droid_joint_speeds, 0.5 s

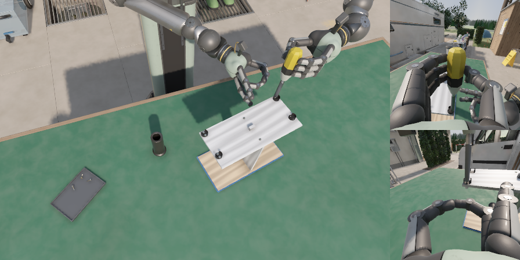R joints -25 -6 -44 101 12 0 70, 416 172 950, 86 50 -13, 50 -86 0, 0, tips 0 -8 128, 23 89 140, 0 4 130, -23 78 145. L joints 51 77 -89 109 13 46 152, 480 180 1112, 25 -97 1, -97 -25 -1, 27, tips 0 24 145, 23 -21 146, 0 -20 146, -23 -20 147. Torso joints 841. Base. Camera 863 -233 1634, -46 18 -87, 33 94 2

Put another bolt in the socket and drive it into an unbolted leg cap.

[0.00, 0.00, 0.00, 0.00, 0.00, 0.00, 0.00, 1.00, 0.000, 0.000, 0.000, 0.000, 0.000, 0.000, 0.000, 0.000, 0.000, 0.000, 0.000, 0.000, 0.01, 0.01, 0.01, 0.02, -0.01, -0.01, 0.01, 0.90, 0.000, 0.000, 0.000, 0.000, 0.000, 0.000, 0.000, 0.000, 0.000, 0.000, 0.000, 0.000, 0.000, 0.000, 0.000, 0.000]
